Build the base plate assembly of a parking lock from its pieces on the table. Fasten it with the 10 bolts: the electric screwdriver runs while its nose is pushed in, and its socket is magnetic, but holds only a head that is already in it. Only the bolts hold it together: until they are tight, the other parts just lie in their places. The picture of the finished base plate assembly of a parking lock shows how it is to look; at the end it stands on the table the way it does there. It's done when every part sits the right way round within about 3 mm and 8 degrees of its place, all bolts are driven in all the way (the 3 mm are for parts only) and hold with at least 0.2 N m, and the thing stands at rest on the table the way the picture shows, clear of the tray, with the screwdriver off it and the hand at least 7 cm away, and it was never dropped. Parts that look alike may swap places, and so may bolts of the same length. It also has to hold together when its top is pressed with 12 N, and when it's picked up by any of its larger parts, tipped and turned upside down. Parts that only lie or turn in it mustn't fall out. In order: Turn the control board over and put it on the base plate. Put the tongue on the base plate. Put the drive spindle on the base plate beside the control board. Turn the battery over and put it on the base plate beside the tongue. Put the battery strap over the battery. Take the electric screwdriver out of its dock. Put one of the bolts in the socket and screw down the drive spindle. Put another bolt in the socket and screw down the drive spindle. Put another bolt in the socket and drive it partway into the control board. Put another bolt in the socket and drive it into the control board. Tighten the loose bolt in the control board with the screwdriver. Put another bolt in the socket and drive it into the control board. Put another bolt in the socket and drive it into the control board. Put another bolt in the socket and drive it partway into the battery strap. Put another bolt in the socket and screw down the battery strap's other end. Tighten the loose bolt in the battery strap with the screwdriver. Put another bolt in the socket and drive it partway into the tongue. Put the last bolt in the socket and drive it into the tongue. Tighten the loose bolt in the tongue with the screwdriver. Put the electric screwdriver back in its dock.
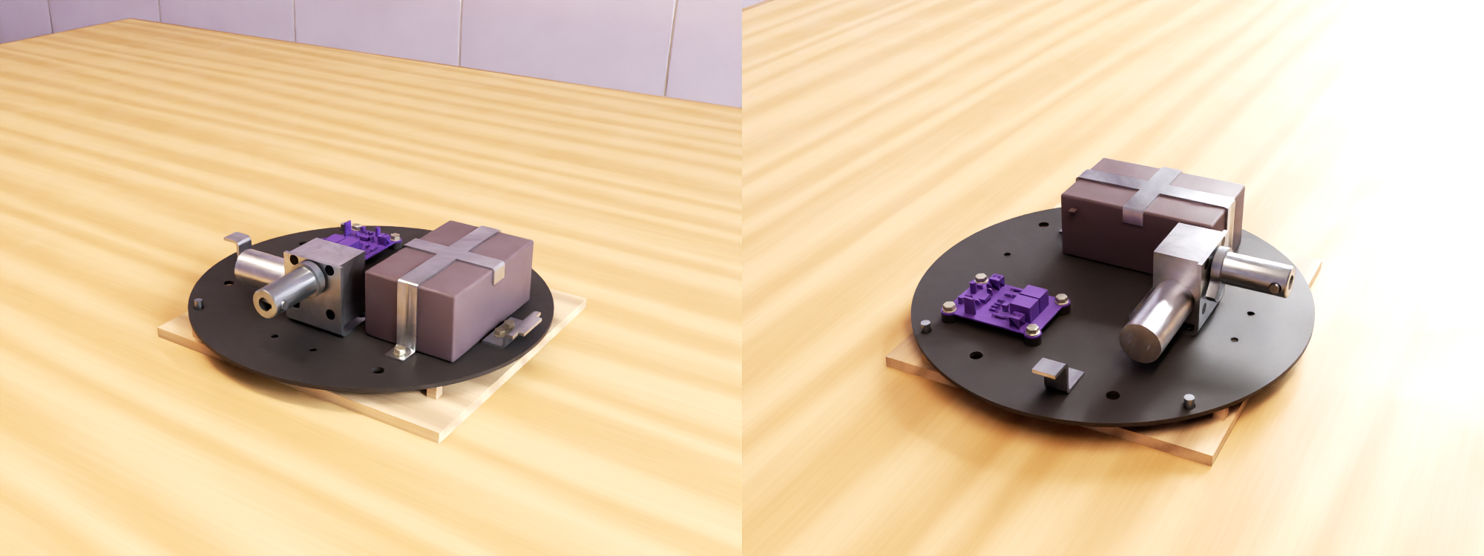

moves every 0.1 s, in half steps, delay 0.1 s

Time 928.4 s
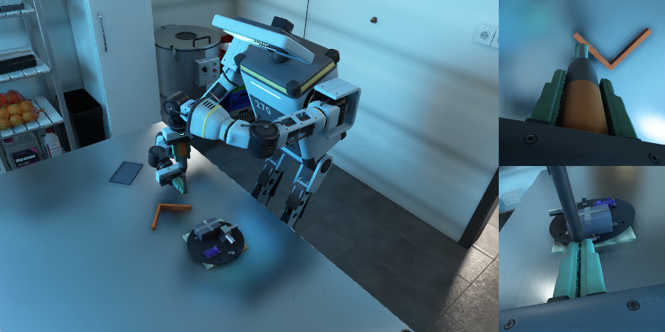C536 R453749540563519425423500436002e450729651 L452710541504600497412502452034e521668515

L502500499502500499500
hold
hold
L501498502
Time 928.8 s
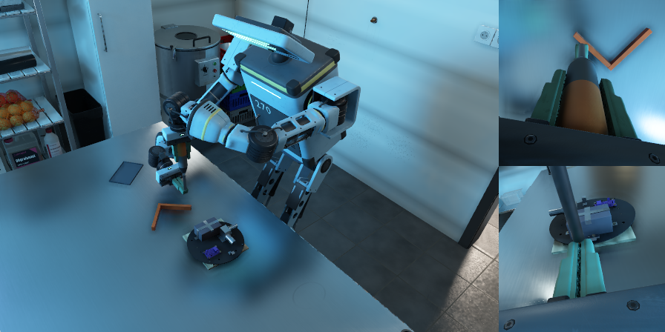C536 R453749540563519425423500436002e450729651 L452710541504600498412502453034e521674517

hold
R500500500500500500514
hold
hold
hold
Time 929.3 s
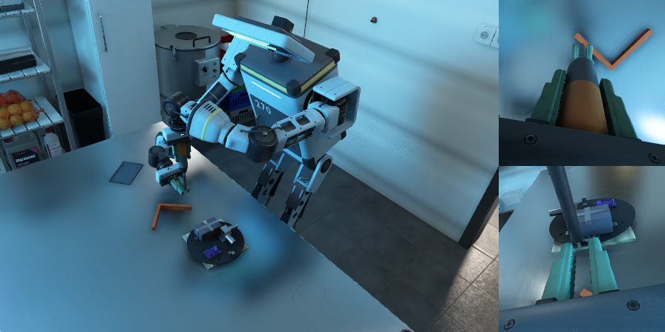C536 R453749540563519425423500436016e450729651 L452711541504600498412503453034e521674517

hold
hold
hold
hold
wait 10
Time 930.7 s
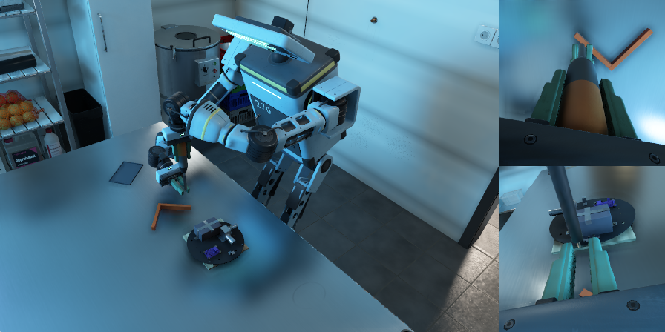C536 R453749540563519425423500436016e450729651 L452711541504600498412503453034e521674517

hold
hold
hold
hold
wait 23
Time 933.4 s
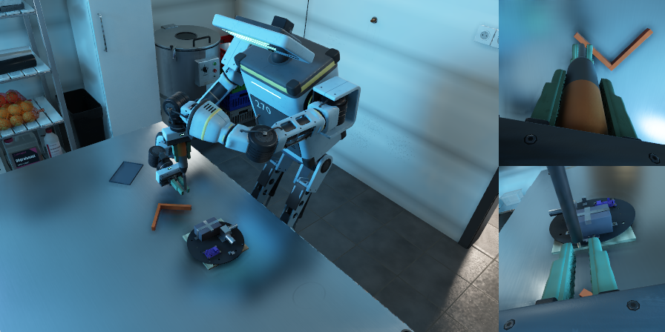C536 R453749540563519425423500436016e450729651 L452711541504600498412503452034e521674517

hold
hold
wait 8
R498500504 L500494500
R493498510 L500486500e500486497
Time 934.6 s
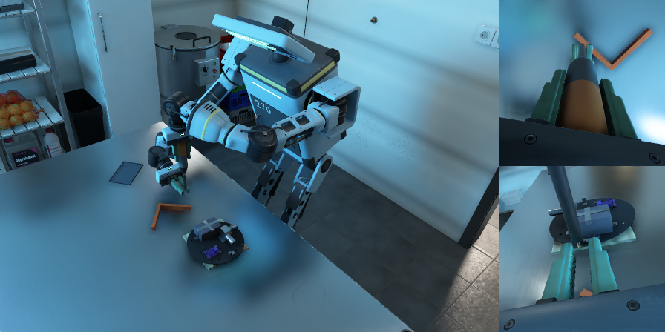C536 R453749540563519425423500436016e450729651 L452711541504600498412503452034e521674517

R484492519 L503480498500506500500e504476492
R476484531 L510478490500520500500e511470484
R469468538 L520484477500540500500e524462472
R467450542 L535502463502562499500e541462459
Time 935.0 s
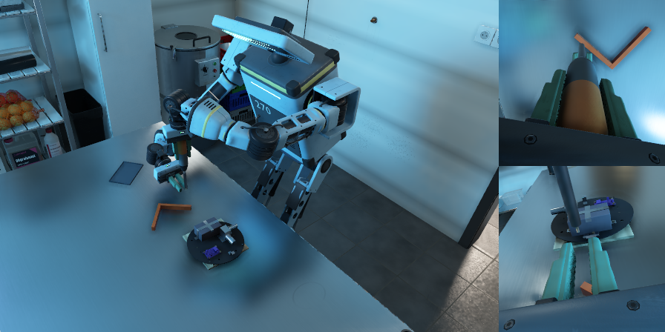C536 R450747544563519425423500436016e448729655 L453707540504600498409503459034e522670515

R469436541 L543514455503580498500
R469426538 L547520449503588498500e551502454
R469422538500500500500 L546524448500592497500
R466418538 L546518445500592497500
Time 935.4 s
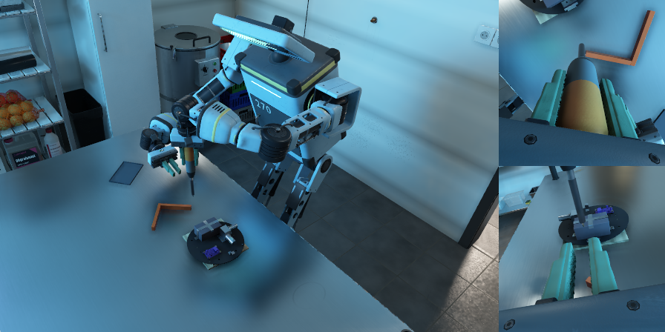C536 R443734553563519425423500436016e443724663 L462710531504600497401504513034e531666506

R466420538e468464531 L541522449500584497500
R469424536 L533528458500570497500
R474436532 L523536470500548497500e527512482
R481452522 L511540484500524497500
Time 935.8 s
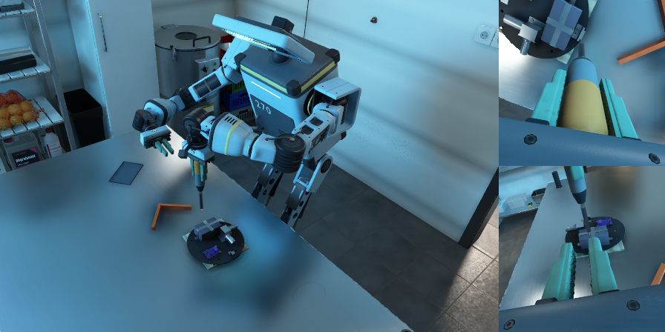C536 R437719560563519424423500436016e437716671 L469715521503600496423505564034e541669498

R490474513 L504538495500510500500
R496488505 L500526500
L503514500500500500500
R500500500 L500504500
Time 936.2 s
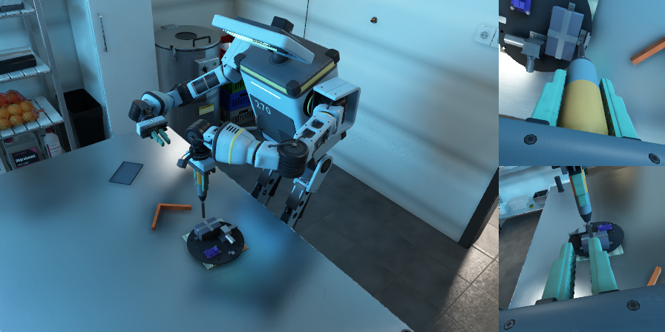C536 R433710564563519425423500436016e435714673 L472724518503600495436505576034e544673497

hold
hold
hold
hold
hold
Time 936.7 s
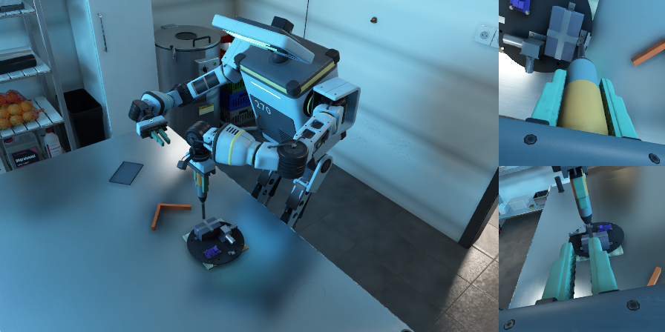C536 R433710564563519425423500436016e435714672 L472725518503600495435505576034e544673497

hold
L501498502
hold
hold
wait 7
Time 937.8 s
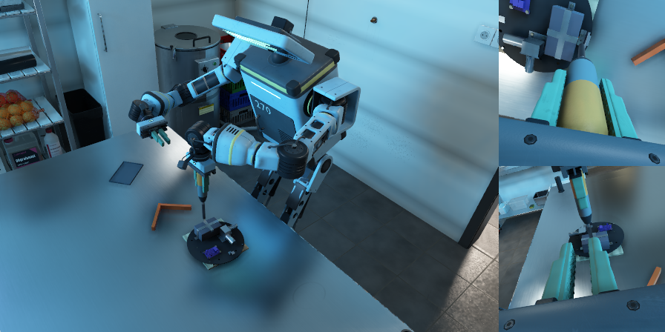C536 R433710564563519425423500436016e435714672 L472725518503600495435505576034e544673497

hold
hold
hold
hold
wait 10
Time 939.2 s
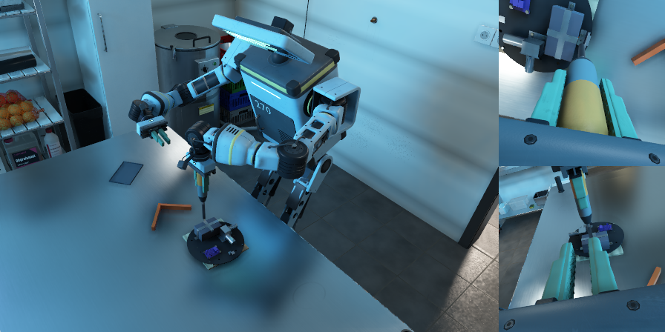C536 R433710564563519425423500436016e435714673 L472725518503600495435505576034e544673497

hold
hold
hold
hold
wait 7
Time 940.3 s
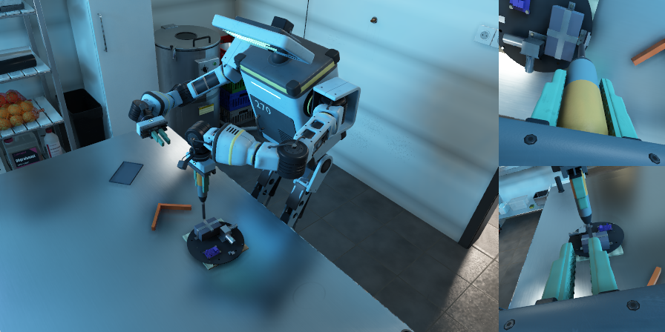C536 R433710564563519425423500436016e435714673 L472725518503600495435505576034e544673497

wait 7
L500500500
L499508498
L500516497
L503522498
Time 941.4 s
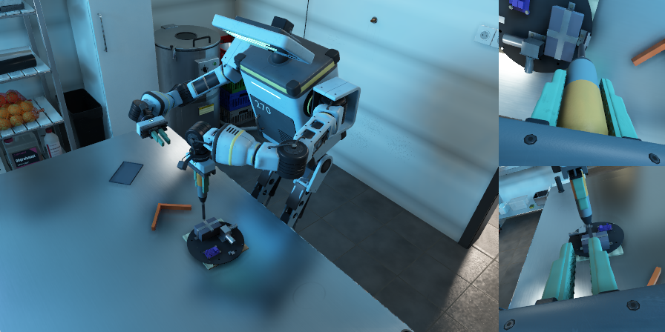C536 R433710564563519425423500436016e435714673 L472725517503600495435505576034e544674497

L503522498
L502516496
L500508497
hold
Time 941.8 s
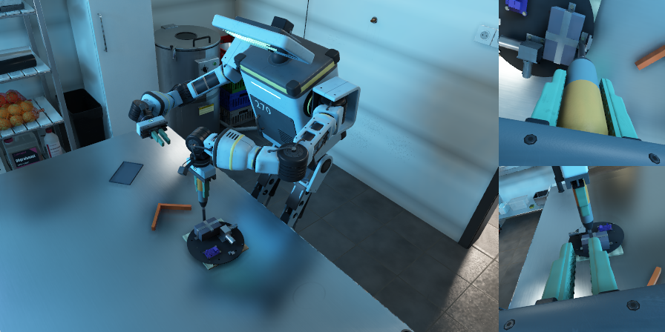C536 R433710564563519425423500436016e435714673 L472730517503600495435505576034e544676497

hold
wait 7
L500498500
L500500500
hold
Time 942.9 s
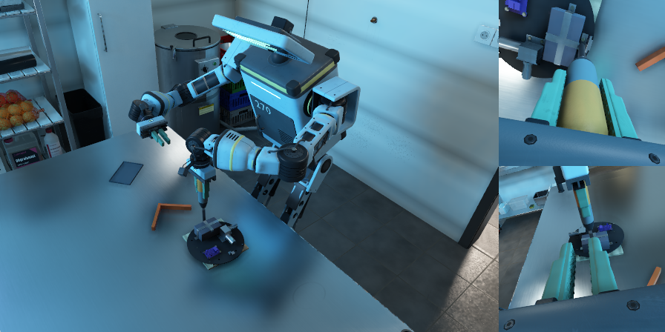C536 R433710564563519425423500436016e435714673 L472731517503600495435505576034e544676497

L500500500
L502500499
hold
L502500499
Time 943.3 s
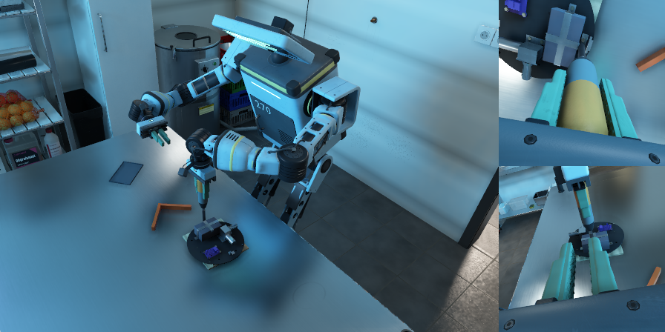C536 R433710564563519425423500436016e435714673 L472731516503600495435505576034e544677497

L500500500
L500500500
hold
hold
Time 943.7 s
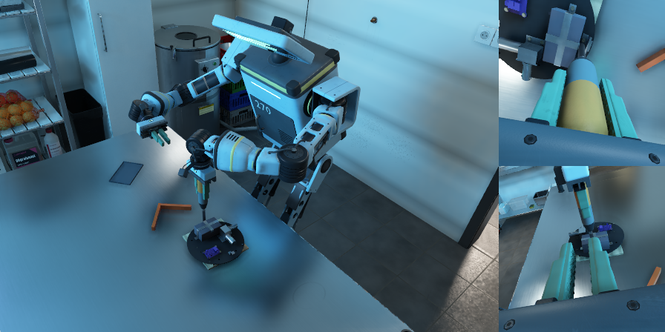C536 R433710564563519425423500436016e435714673 L472732516503600495435505576034e545677497

hold
hold
hold
hold
hold
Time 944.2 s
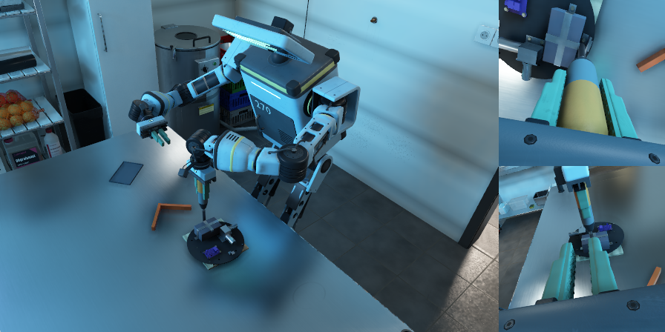C536 R433710564563519425423500436016e435714672 L472732516503600495435505576034e545677497

hold
hold
L500500500
hold
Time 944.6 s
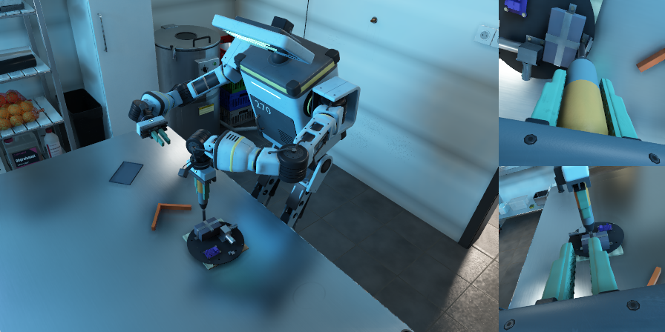C536 R433710564563519425423500436016e435714673 L472732516503600495435505576034e545677497

hold
hold
hold
hold
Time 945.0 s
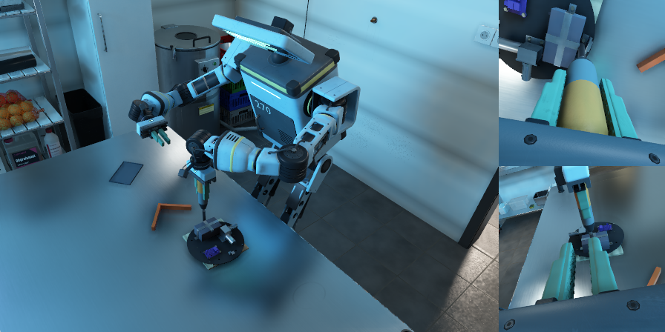C536 R433710564563519425423500436016e435714673 L472732516503600495435505576034e545677497

hold
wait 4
L500500500
L500506500
L500514500
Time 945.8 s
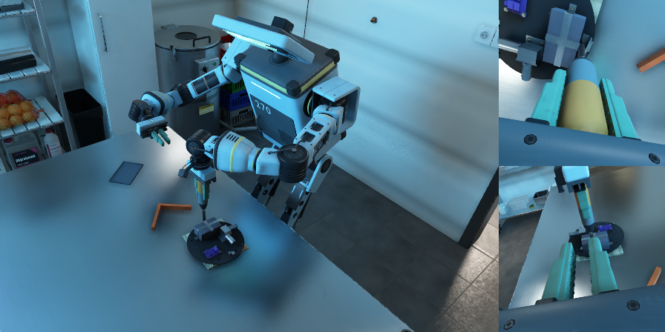C536 R433710564563519425423500436016e435714673 L472732516503600495435505576034e545677497

L500516500
L500518500
hold
hold
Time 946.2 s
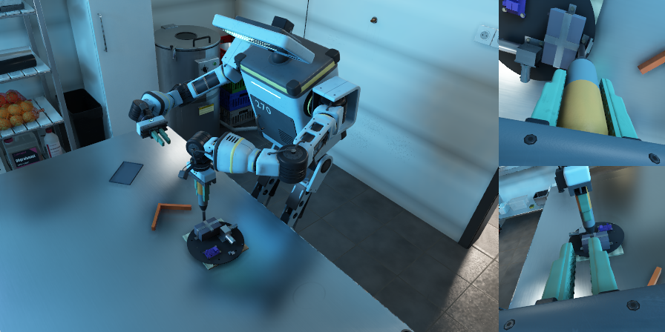C536 R433710565563519425423500436016e435714673 L472734516503600495435506576034e544678497

hold
hold
L502512499
hold
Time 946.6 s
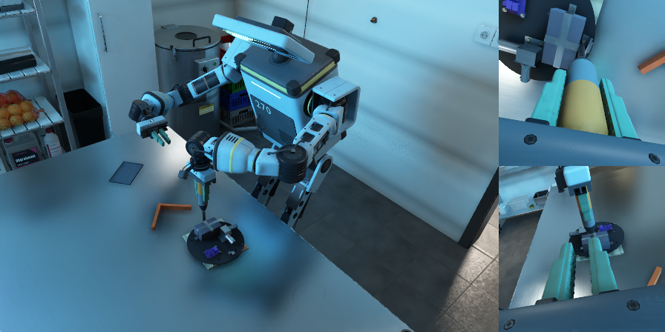C536 R434710565563519425423500436016e435714672 L472734516503600495435506576034e544678497

hold
hold
hold
hold
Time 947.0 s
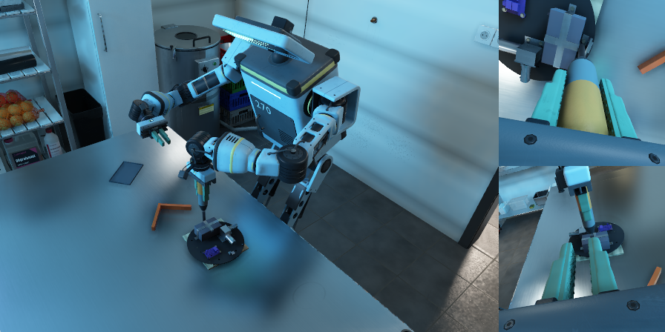C536 R433710565563519425423500436016e435714672 L472734516503600495435506576034e544678497

L500510500
hold
hold
L502512499
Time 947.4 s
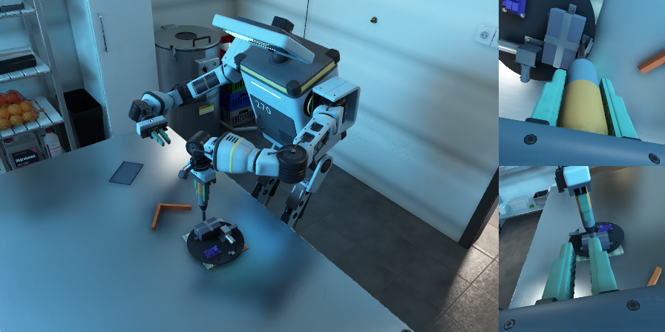C536 R433710565563519425423500436016e435714672 L472734516503600495435506576034e544678497

hold
hold
L500510500
hold
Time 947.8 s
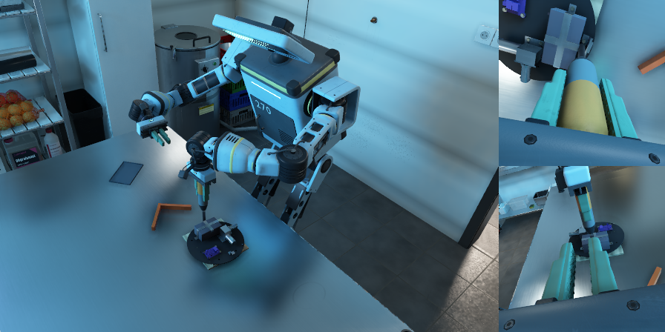C536 R433710565563519425423500436016e435714673 L472734516503600495435506576034e544678497

hold
L502512499
hold
hold
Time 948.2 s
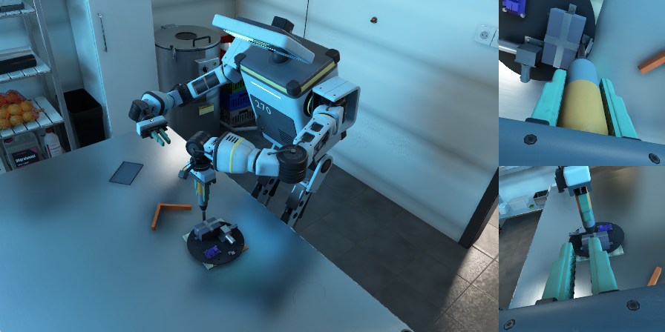C536 R433710565563519425423500436016e435714672 L472734516503600495435506576034e544678497

hold
hold
hold
L500510500
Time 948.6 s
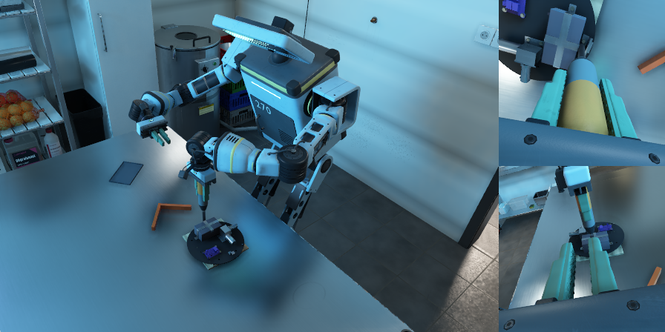C536 R433710565563519425423500436016e435714672 L472734516503600495435506576034e544678497

hold
L500512500
hold
hold
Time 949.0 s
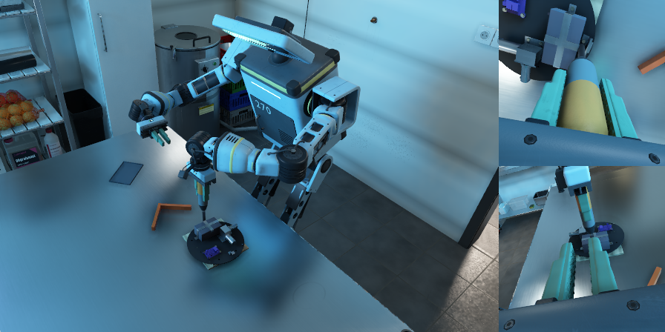C536 R433710565563519425423500436016e435714672 L472734516503600495435506576034e544678497

hold
hold
hold
L502510499
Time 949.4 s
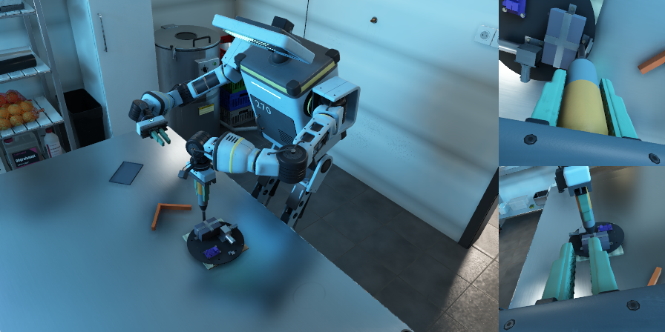C536 R433710565563519425423500436016e435714672 L472734516503600495435506576034e544678497

hold
hold
L500512500
hold
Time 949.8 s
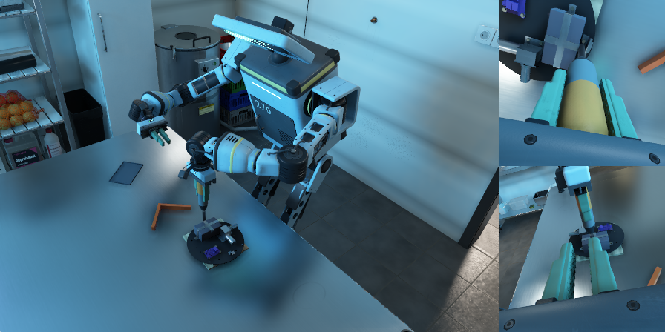C536 R433710565563519425423500436016e435714673 L472734516503600495435506576034e544678497

hold
hold
hold
hold
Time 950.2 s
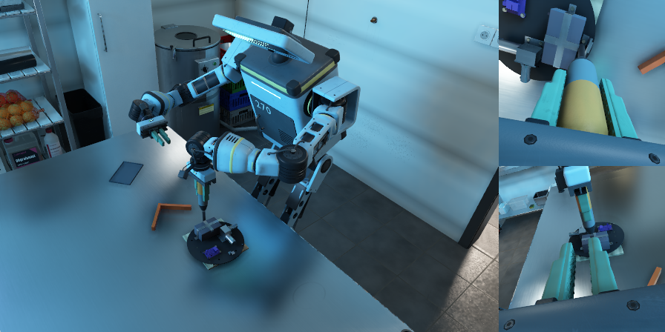C536 R433710565563519425423500436016e435714672 L472734516503600495435506576034e544678497

hold
hold
Le498620534
hold
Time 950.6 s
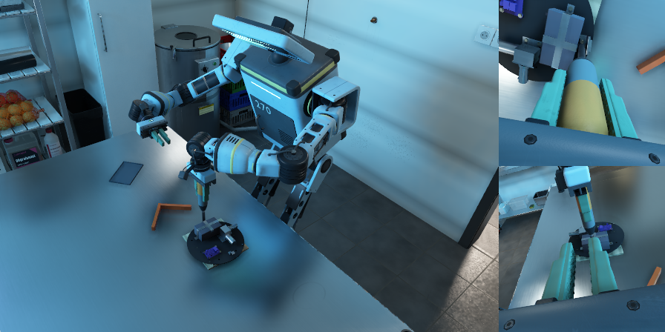C536 R433710565563519425423500436016e435714673 L472734517502600496435505576034e545678497

hold
hold
hold
hold
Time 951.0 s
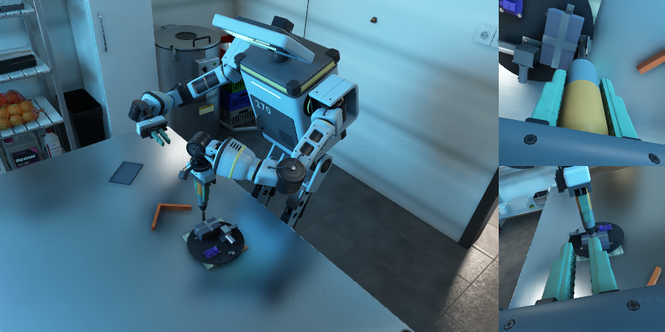C536 R433710565563519425423500436016e435713673 L472734517502600496435505576034e544693501

L503510498
L503512498
hold
L502510499
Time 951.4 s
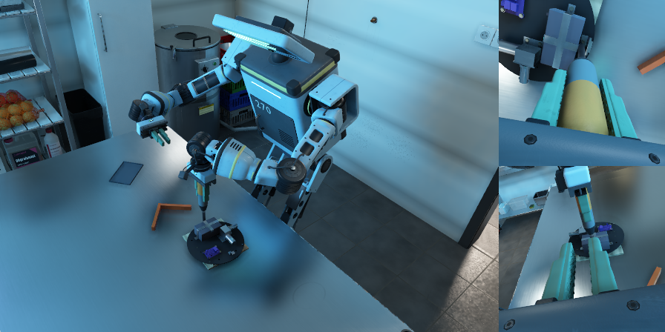C536 R433710565563519425423500436016e435713672 L472735516503600495435505576034e545693501

hold
L500512500
L500512500
hold
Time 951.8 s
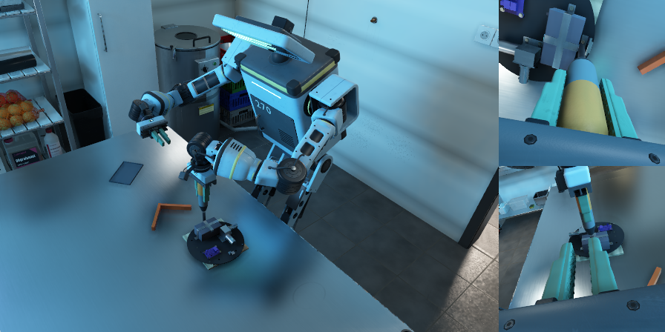C536 R433710565563519425423500436016e435713672 L472735516502600496435505576034e545693501

hold
hold
hold
hold
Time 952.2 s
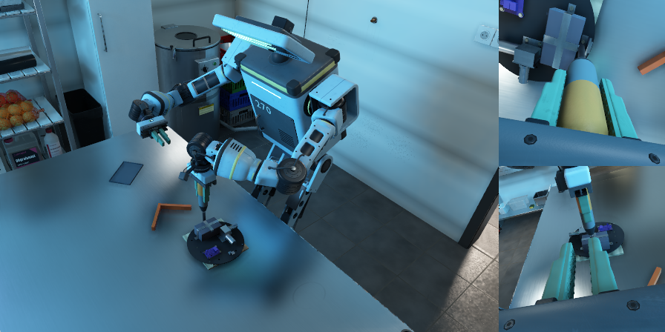C536 R434710565563519425423500436016e435713672 L472735516502600496435505576034e545694501

Le499514506
hold
hold
hold
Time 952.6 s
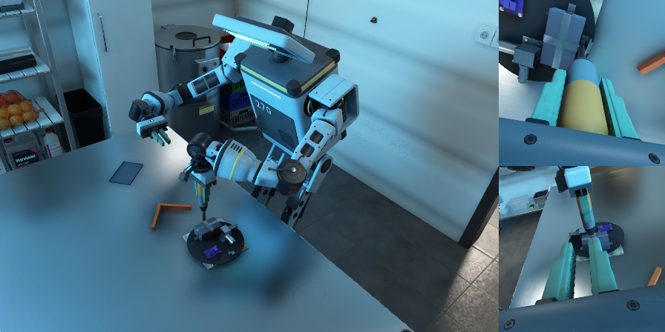C536 R434710564563519425423500436016e435714672 L472735516502600496435504576034e545695501

hold
hold
L500510500
hold
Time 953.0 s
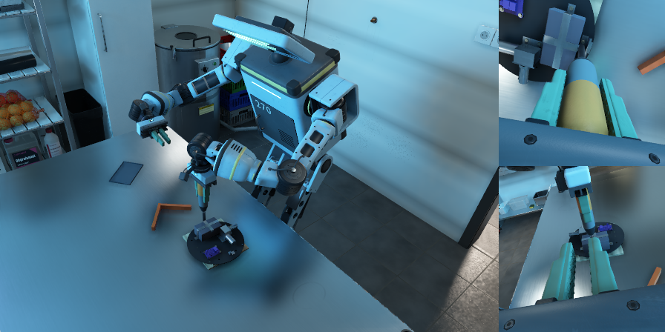C536 R434710564563519425423500436016e435714672 L472735516502600496435504576034e545695501

L500512500
hold
hold
hold
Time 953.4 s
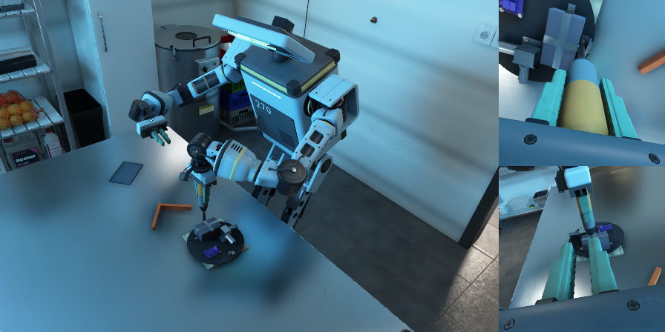C536 R434710565563519425423500436016e435713672 L472735516502600496435504576034e545695501

hold
hold
hold
hold
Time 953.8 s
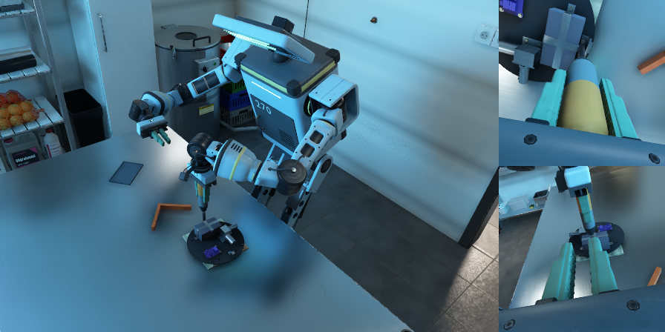C536 R434710565563519425423500436016e435714672 L472735516502600496435504576034e545695501

hold
hold
hold
hold
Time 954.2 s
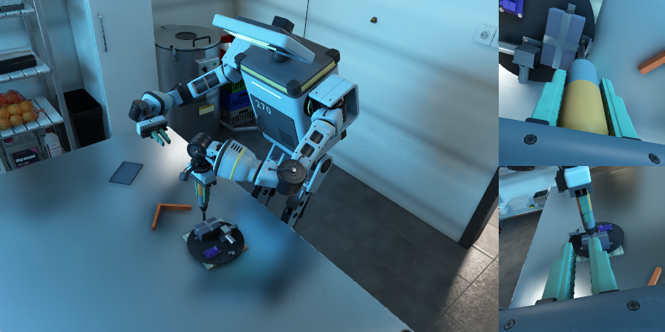C536 R434710565563519425423500436016e435714672 L472735516502600496435504576034e545695501

hold
hold
hold
hold
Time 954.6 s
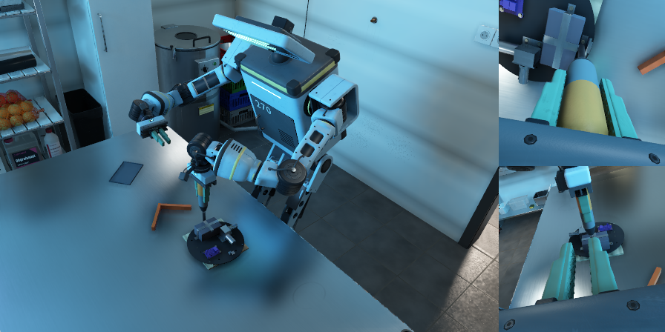C536 R434710565563519425423500436016e435714672 L472735516502600496435504576034e545695501

hold
hold
hold
hold
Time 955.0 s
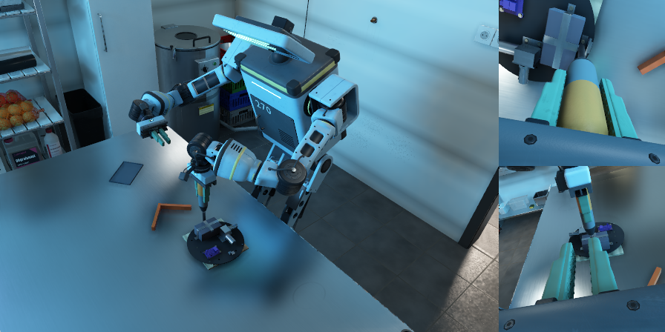C536 R434710565563519425423500436016e435714672 L472735516502600496435504576034e545695501

hold
hold
hold
hold
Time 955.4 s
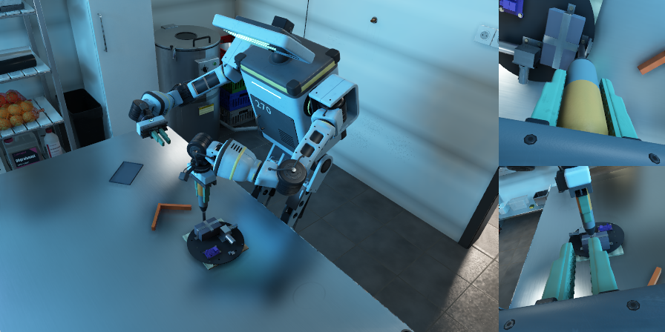C536 R434710565563519425423500436016e435714672 L472735516502600496435504576034e545695501

hold
hold
hold
hold
